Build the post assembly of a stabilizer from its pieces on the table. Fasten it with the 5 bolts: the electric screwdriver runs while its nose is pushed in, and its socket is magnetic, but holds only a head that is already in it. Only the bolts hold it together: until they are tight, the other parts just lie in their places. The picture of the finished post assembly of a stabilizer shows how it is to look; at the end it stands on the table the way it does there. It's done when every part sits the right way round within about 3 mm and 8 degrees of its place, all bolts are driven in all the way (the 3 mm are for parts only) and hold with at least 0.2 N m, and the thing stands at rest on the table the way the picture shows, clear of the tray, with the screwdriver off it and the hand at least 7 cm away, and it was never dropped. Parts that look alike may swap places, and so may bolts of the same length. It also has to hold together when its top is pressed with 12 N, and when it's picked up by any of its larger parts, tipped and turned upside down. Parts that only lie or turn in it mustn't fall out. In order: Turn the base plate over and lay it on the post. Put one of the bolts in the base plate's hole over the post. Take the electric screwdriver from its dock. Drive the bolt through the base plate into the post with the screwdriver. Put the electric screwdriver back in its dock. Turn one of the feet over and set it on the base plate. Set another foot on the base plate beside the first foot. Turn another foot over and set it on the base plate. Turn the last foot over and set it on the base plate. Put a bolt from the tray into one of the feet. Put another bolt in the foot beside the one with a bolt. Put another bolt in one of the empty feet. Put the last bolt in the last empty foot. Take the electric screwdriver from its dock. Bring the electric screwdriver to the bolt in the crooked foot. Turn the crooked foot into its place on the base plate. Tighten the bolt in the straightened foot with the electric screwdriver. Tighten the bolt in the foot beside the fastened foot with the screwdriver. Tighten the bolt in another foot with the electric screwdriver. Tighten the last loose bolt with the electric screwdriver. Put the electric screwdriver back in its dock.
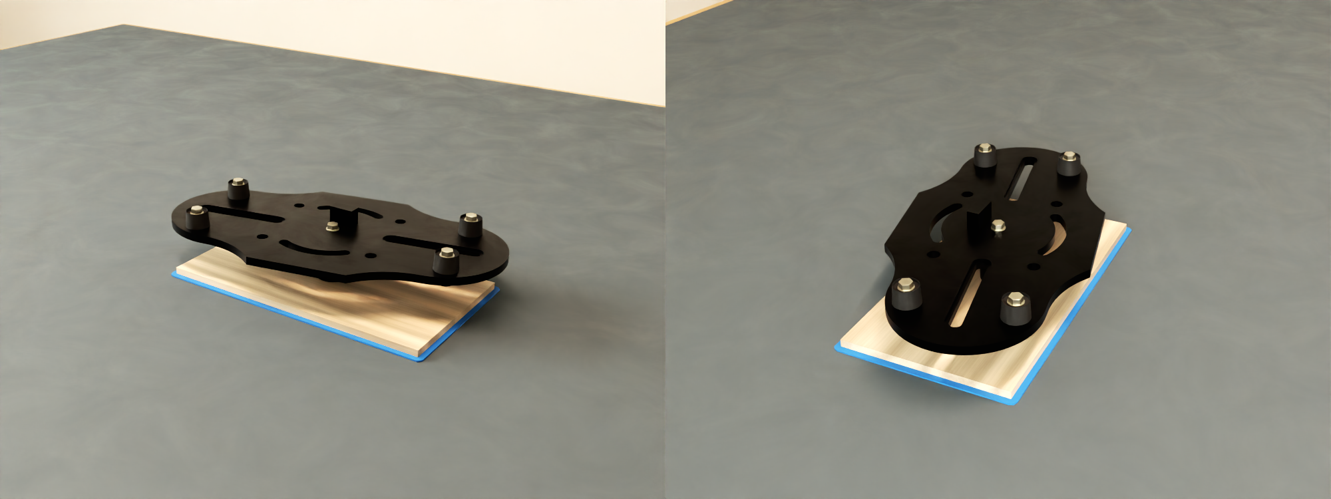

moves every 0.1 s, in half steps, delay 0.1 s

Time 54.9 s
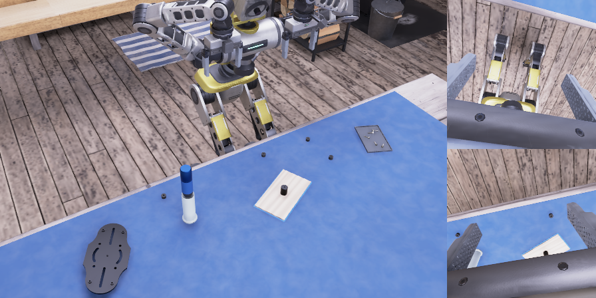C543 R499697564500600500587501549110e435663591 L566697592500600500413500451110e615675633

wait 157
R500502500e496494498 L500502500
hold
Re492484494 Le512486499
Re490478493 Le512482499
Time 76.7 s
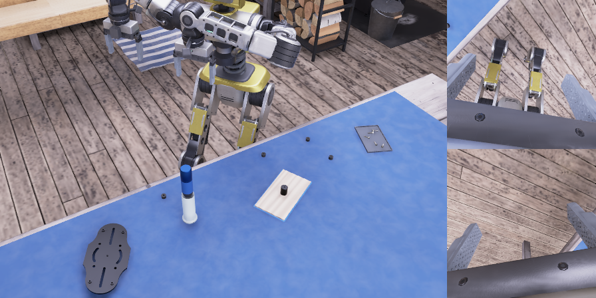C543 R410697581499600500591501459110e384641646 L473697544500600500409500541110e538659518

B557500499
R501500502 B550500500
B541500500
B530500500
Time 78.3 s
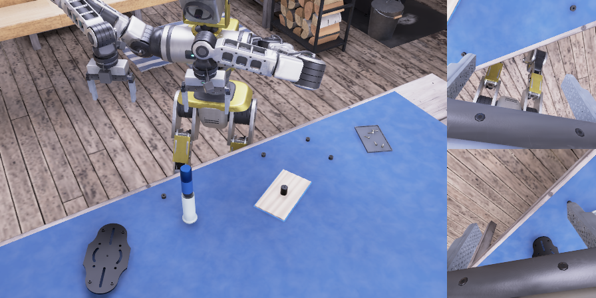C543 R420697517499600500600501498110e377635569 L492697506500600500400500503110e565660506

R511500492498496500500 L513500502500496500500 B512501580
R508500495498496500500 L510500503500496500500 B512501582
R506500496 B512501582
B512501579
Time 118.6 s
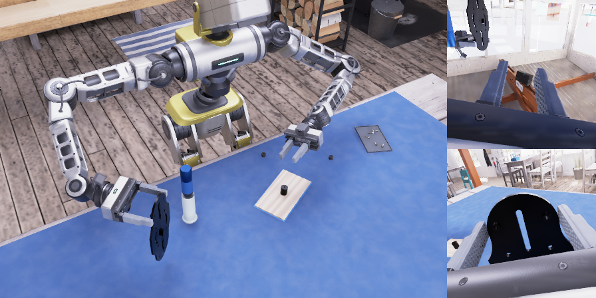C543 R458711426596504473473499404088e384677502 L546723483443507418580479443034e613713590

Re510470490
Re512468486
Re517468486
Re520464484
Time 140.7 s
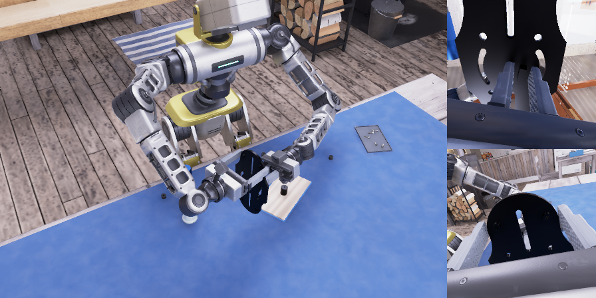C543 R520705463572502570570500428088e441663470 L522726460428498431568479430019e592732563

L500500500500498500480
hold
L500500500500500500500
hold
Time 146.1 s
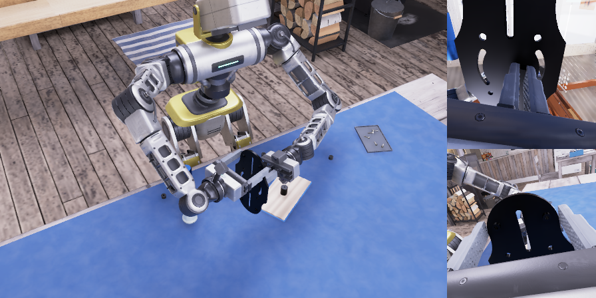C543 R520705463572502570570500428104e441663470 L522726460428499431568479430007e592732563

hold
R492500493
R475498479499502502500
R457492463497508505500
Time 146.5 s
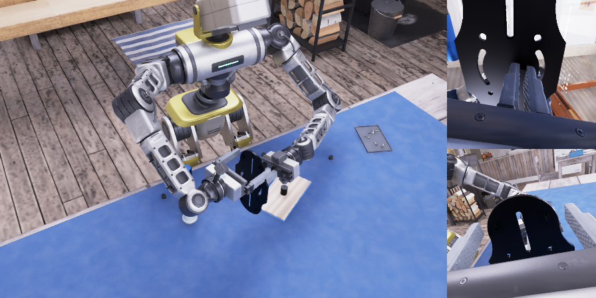C543 R519705462572502570570500428104e441663470 L522726460428499431568479430007e592732563

R440482451491518513500
R432474449485526519500
R430468453482534524500
R431468455483538527500
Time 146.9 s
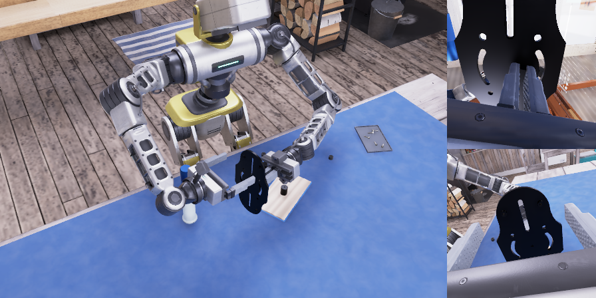C543 R506701451580515557558500419104e428654475 L522726460428499431568479430007e592732563

R433468456484538530500
R440470460486534529500
R450474466490528527500e468456546
R460480474493522521500
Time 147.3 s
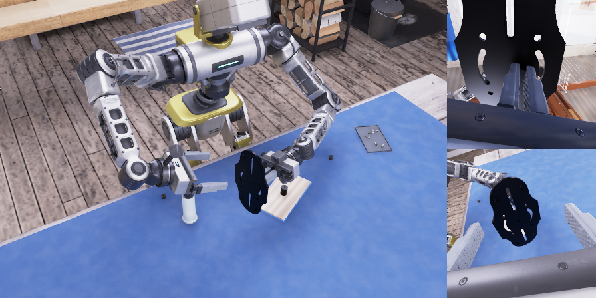C543 R492694442587538532534500406104e418642486 L522726460428499431568479430007e592732563

R472488480497516514500
R483492489498510508500
hold
hold
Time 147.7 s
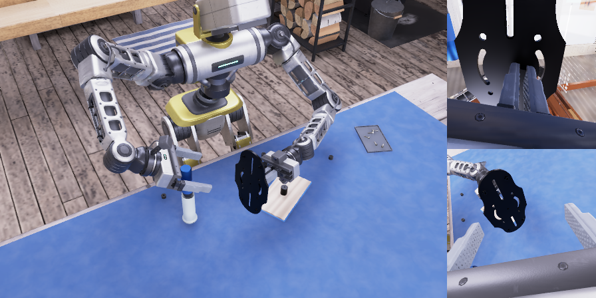C543 R487692439586547521524500403104e416639490 L522726460428499431568479430007e592732563

hold
hold
hold
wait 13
L500500504507498495500
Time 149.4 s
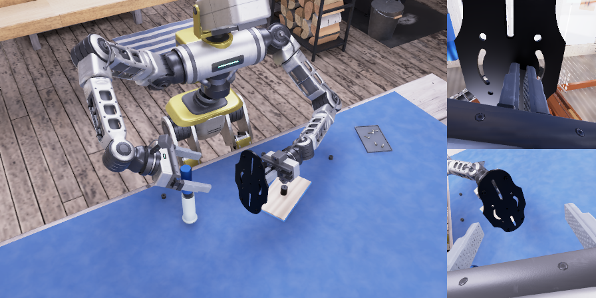C543 R487692439586547521524501403104e417639490 L522726460428499431568479430007e592732563

L500504512517494489500
L499502518521494486500
L502504517518494487500
L504502514517494489500
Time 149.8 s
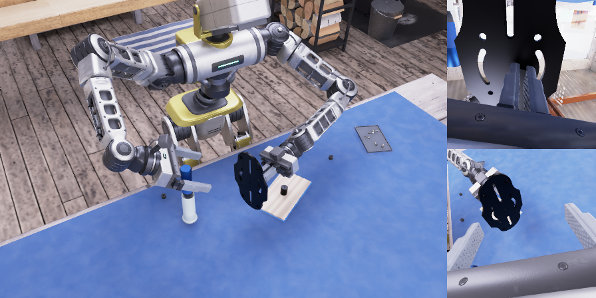C543 R487692439586547521524501403104e417639490 L522727463432514428569482430007e605708557

L509502512517494489500
L509502512517494489500
L507504513521494486500
L506506519529492480500e463362471
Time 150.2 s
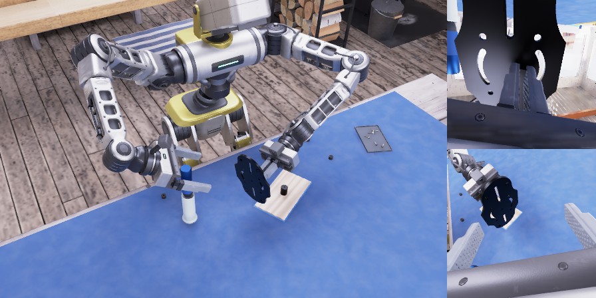C543 R487692439586547521524501403104e417639490 L523728465437530428571486431007e605680550

L509508525538490475500
L512512532543488471500
L515514535546488470500
L514516537546490470500
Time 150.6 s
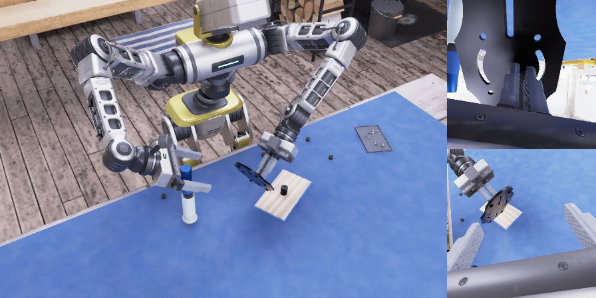C543 R487692439586547521524501403104e417639490 L526731472452562438575492434007e588648545

L513518539547492473500
L515522544547492473500
L515528552545492472500e405456494
L519542561545492472500e435482490
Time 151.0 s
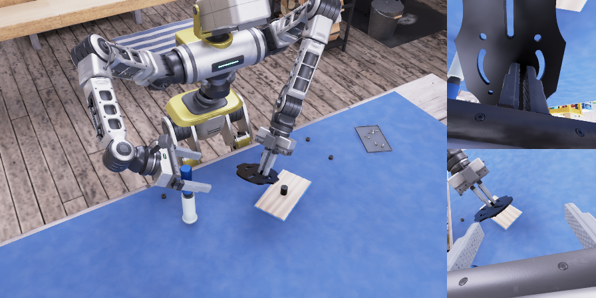C543 R487692439586547521524501403104e417639490 L529736481470587461578498437007e566633544

L527552567543492471500e461502483
L529558573538492473500e482514479
L528560574533494477500e495522477
L523554567528494481500e499526477
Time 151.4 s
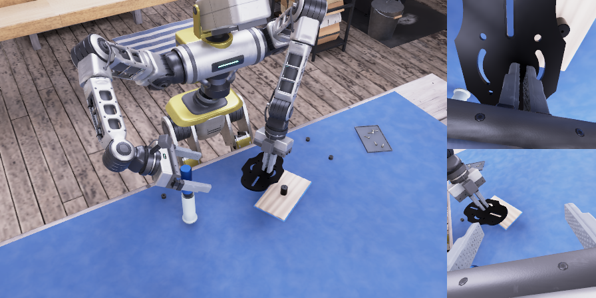C543 R487692439586547521524500403104e417639490 L536750498493599490581500442007e560635540

L519544553522494485500e500524479
L512530536515496490500
L507518524510498494500e503514490
L502508513
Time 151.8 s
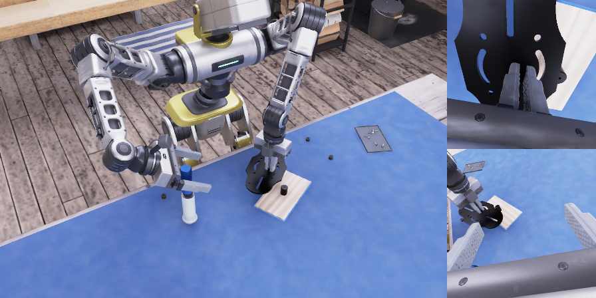C543 R487692439586547521524501403104e417639490 L538756505500600499583500444007e560639536

hold
L500498500
hold
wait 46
L507498490
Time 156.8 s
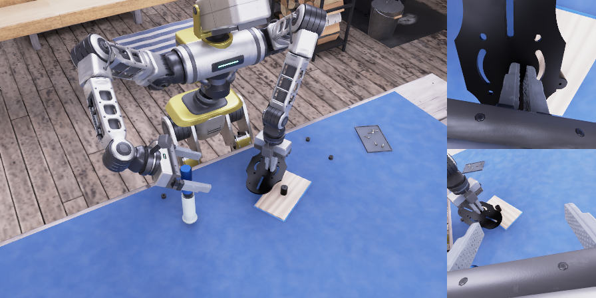C543 R487692439586547521524501403104e417639490 L539756505500600500583500444007e560639536

L521498475e529516497
L533500461
L539502453500500500500e553536495
L540504451e562544495
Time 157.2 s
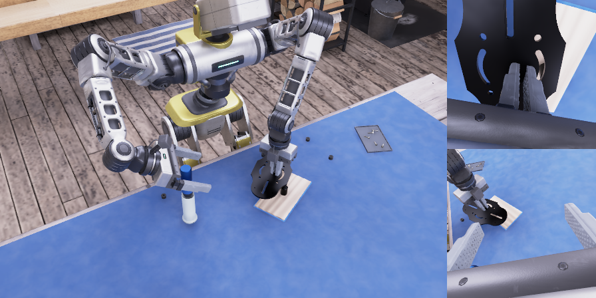C543 R487692439586547521524501403104e417639490 L544756498500600500583500444007e568644535

L538506450e561550497
L534510459500500500500e548548496
L523514474
L512514486e516526495
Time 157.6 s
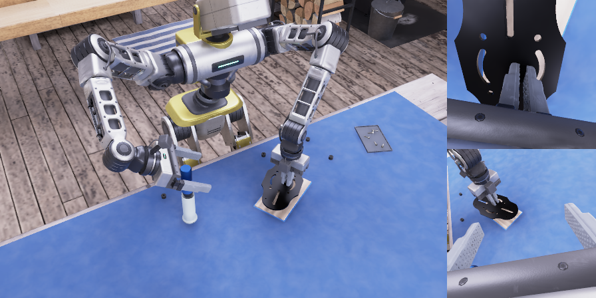C543 R487692439586547521524501403104e417639490 L552759489500600500583500444007e578654534

L505512496
L500508500e512514500
hold
hold
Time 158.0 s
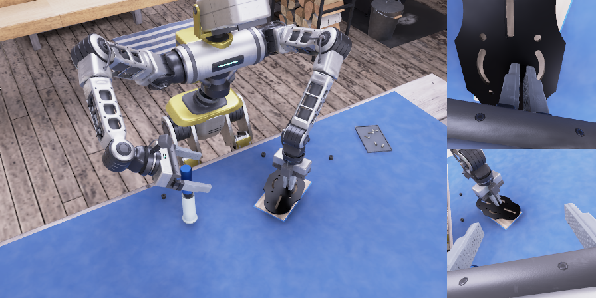C543 R487692439586547521524501403104e417638490 L552761489500600500583500444007e580657534

hold
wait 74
L500500500500500500514
L500500500500500500510
hold
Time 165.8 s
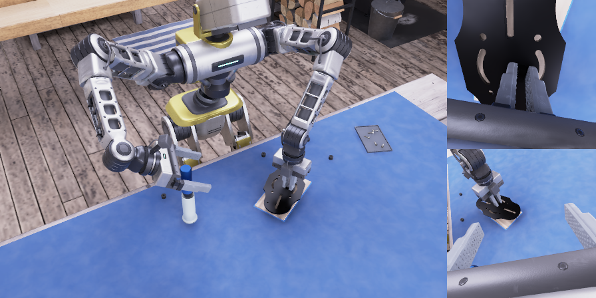C543 R487692439586547521524501403104e417638490 L552761489500600500583500444017e580657534

hold
R496496495498504499491 L500494500
R481484481496514495500 L499478502e512496511
R464470462493528492480 L502464505500498500503e525492521
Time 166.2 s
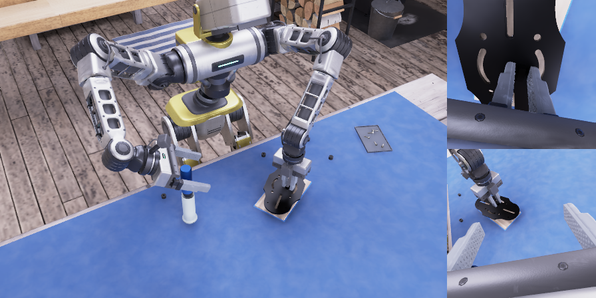C543 R485690437587546517520499402095e415638491 L552759489500600500583500444017e581656535

R450456445489538487500 L513460518499492502500e537488532
R440450438485544482488 L527466530496484503511e551488544
R432450436484546480500 L543484551494474503500e572500560
R426452439483546477492e457502541 L554496564494466503509e584514575
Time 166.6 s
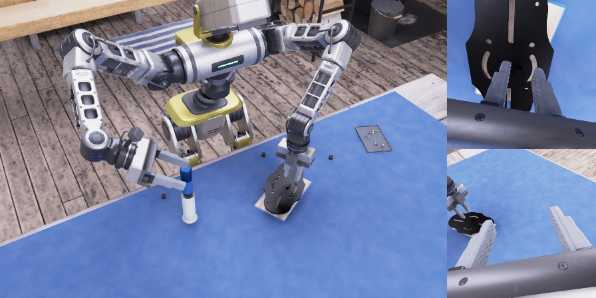C543 R473680424593535485488489401070e404639499 L557752496499600497589500454028e592655544

R425458441485546478500 L558500568494464503500e586526588
R422464442486548479496 L559498567492464502508e583536598
R416472445490548476500 L559496564490464501500e576546607
R411480449493548476500 L561498563490462501508e566556613
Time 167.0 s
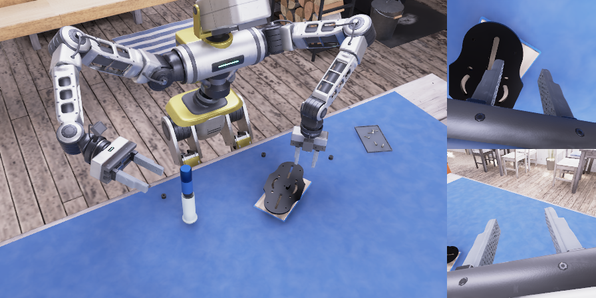C543 R456672412586516451453484413058e394643507 L570752510498600490598500479045e609662565

R408490452496548477500 L564502562492462502500e555562621
R409500455503548479500 L569502562493462501508e539560621
R408516459508548477500 L569502561491464500500
R417528464510546478500 L568498555492464498508
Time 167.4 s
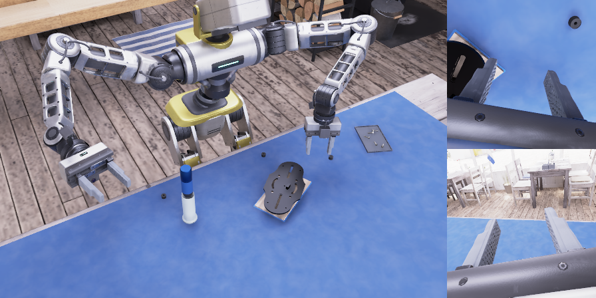C543 R434673402562504421421498438058e386652513 L586752525502598482600500510069e618674591

R434534471513538480500 L568498555492464498500
R452534479516528484500 L569498553492462498508
R470526488513520489500 L573500554492462498500
R483516493507512495500 L575500555491464495508
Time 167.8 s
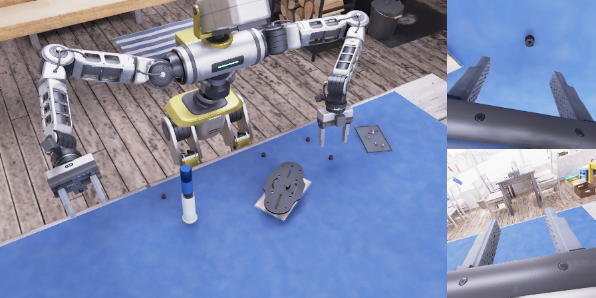C543 R425679398547505412412511453058e381660515 L599752535508597478594500534077e616681614

R491508495504506497500 L578500554491464495500
L580498553493462496508
R500500500 L583496552494462494500
L583496552492464493509
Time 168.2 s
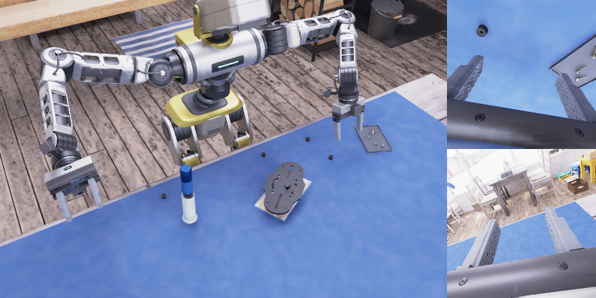C543 R424680398545506411411513456058e381662515 L616751547517596476582500558093e609688631

L585494553493464492500
L581496551495466493505
L571496545497470494500
L557498538496474495503
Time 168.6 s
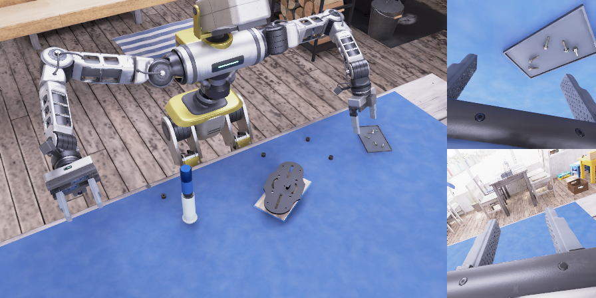C543 R424680398545506411411513456058e381662515 L633750557527593477565500576107e603691640

L545498531497480496500
L533498523497486496500
L517498511
hold
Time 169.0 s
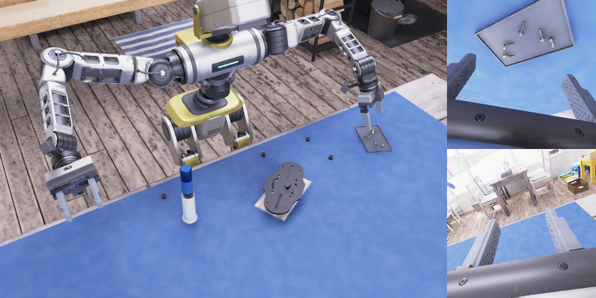C543 R424680398545506411411513456058e381662515 L640750562532592478556500583110e600692642

hold
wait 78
R500502500
R498506499501502498500
R498512499505504496500
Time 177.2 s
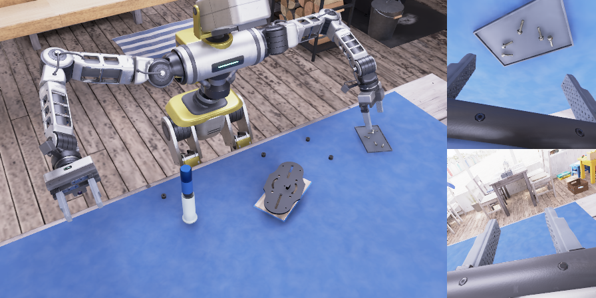C543 R424680397545506411411513457058e380663515 L640750562532592478556500583110e601692642

R499520497509506496500
R501526498512506495500
R504532497515506494500
R510536499518506492500
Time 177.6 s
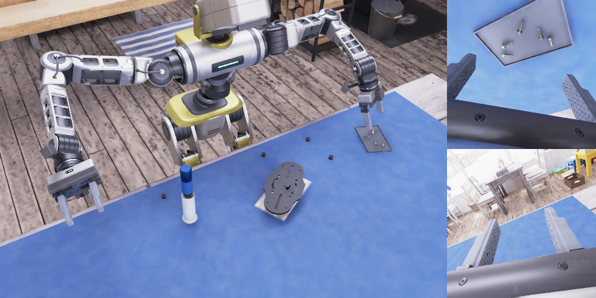C543 R424686397541512410410520462058e380666514 L640750562532592478556500583110e601692642

R519542499521504491500
R530548503523502492500e496542486
R542550507526500494500e497548485 Le500502500
R557548513529496493500
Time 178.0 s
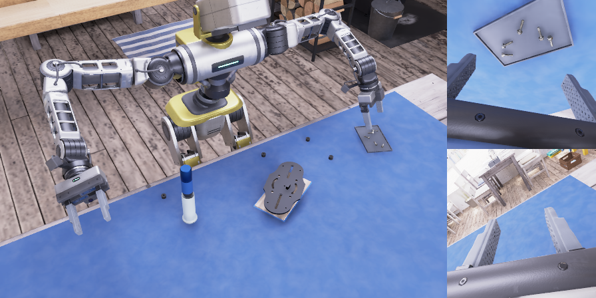C543 R429694397540523411410530467058e379674512 L640750562532592478556500583110e601692642

R569552519531492497500e507536474
R580550528532486499500
R591546538534482500500
R598542549536478506500
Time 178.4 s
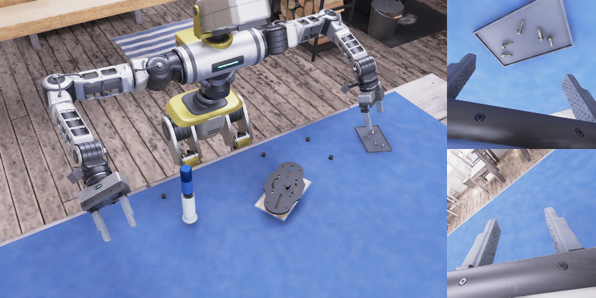C543 R444705402547541422414539469058e381681506 L640750562532592479556500583110e600693642

R601532557533472511500
R601522569531468515500e525514459
R597514578529464518500e527500458 Le500498500
R586508585527462522500e529492459
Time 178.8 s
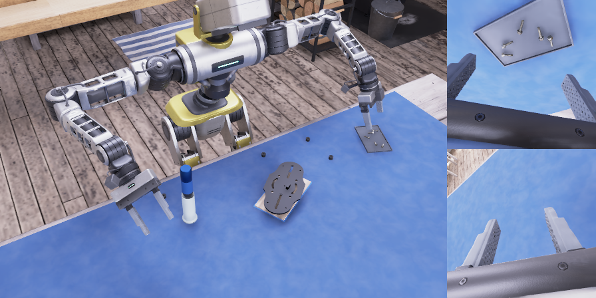C543 R465711415556562445417541461058e386684497 L640750562532592479556500583110e600692642

R576504591524460527500e531488460 Le500508500
R560500594520458529500e532480463
R543492596519458533500e533470465 Le502506501
R527486592517460536500
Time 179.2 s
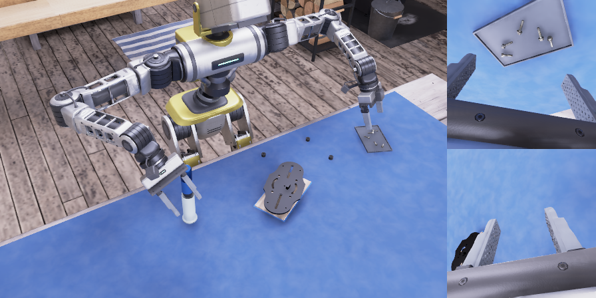C543 R480711434555579473424533444058e393680490 L640750562532592478556500583110e600692642

R511484588513462539500e532460474
R500478580509464537500e528452481
R486482568508470536500
R480482557506474535500e522460489
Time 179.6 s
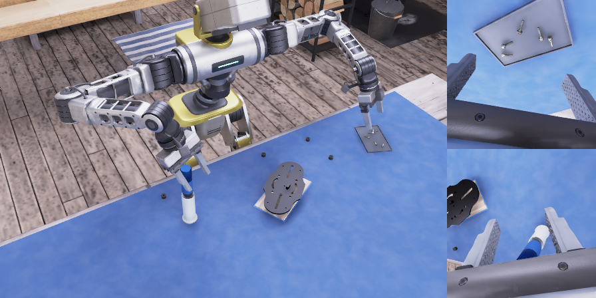C543 R481709452535593492434519427058e399673485 L640750562532592478556500583110e600693642

R476480548505476532500
R473480542504480530500e515462497
R472482535504484527500
R476484528501488523500e511470501
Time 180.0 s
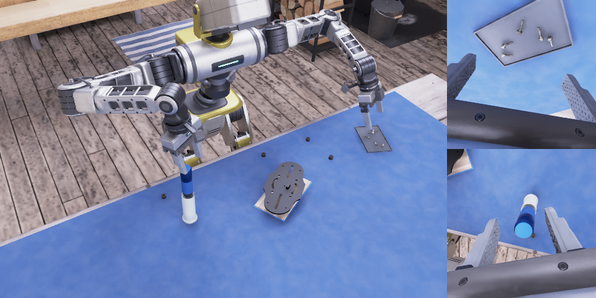C543 R476705462514599499443507418058e402665484 L640750562532592478556500583110e600692642

R480486521501490519500
R485488515501492514500
R491492509e504488502
R495498504501498503500
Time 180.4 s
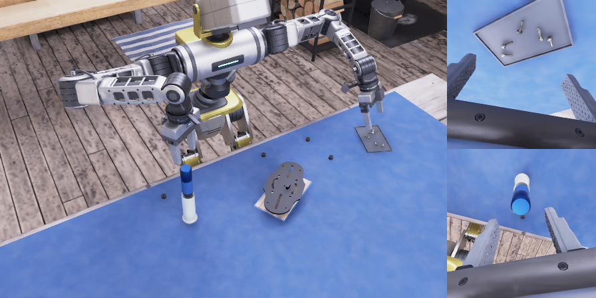C543 R472702466501600500449500414058e403661485 L640750562532592478556500583110e600692642

hold
hold
hold
hold
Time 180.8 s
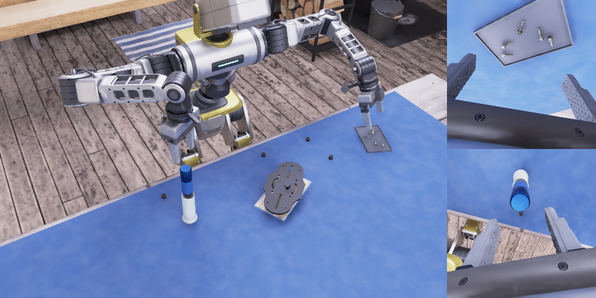C543 R471702466500600500449500414058e403661485 L640750562532592478556500583110e600692642

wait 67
R500498500 L501492498500496500496
R500494500 L504476497497488496500
R500502500 L507468492495476493489
R500534500 L509482491495460488500
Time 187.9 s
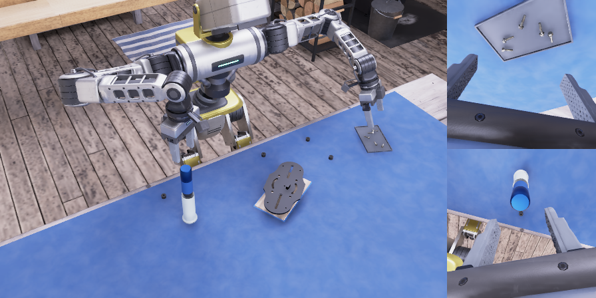C543 R471701466501600500449500414058e403661485 L640746562536591480549500587095e601692642

R498556499 L512500486494450485490
R498550499 L510514485495446484500
R499530502 L510518485498446483489
L509520487498444483500
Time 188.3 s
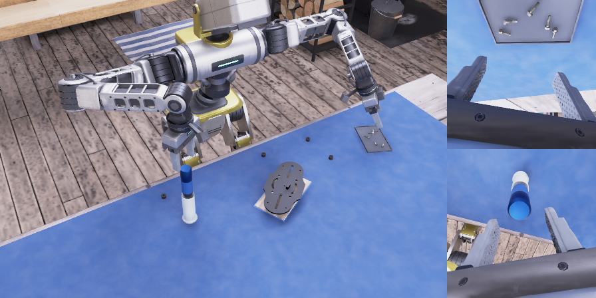C543 R471711466500600500449500414058e402665484 L643748558553585497508499600074e608687632

L510520485498444483490
L510522485501444482500
L510522485504446484489
L508520486506446485500
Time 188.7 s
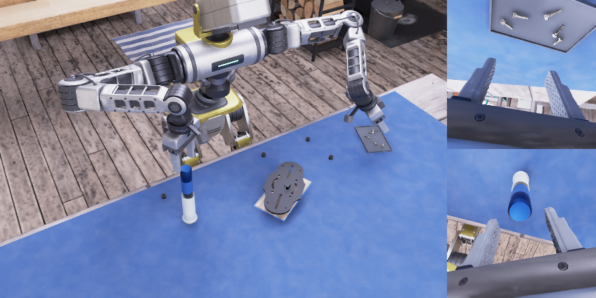C543 R471711466500600500449500414058e402665485 L645752556560578518472499596053e617682612

L506520485506446485490
L507520483509446484500
L509520484510446485490
L508520486509446487500
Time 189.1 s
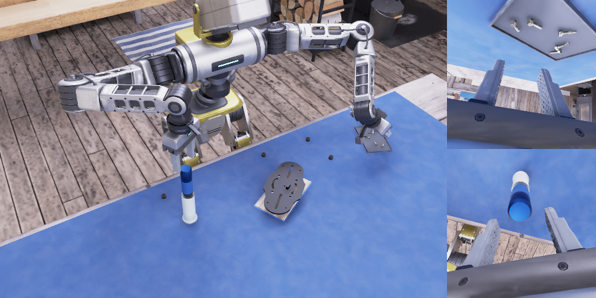C543 R471711466500600500449500414058e402665485 L647757552554568550433499574033e619683590

L507520488510450490493
L504524489509456491500
L503526490508466493500
L503526495506478497500
